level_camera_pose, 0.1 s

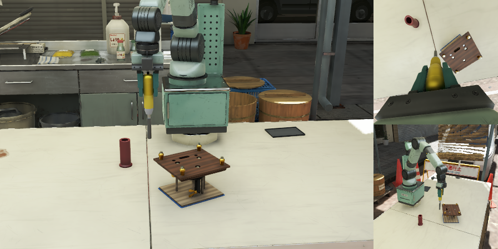R -117 390 1413, 0 100 -1, 100 0 3, 34. Camera 707, 0 33 94, 100 -1 0
R471597603500600499600500503034

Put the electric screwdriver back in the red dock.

R464599613500600499600500509000
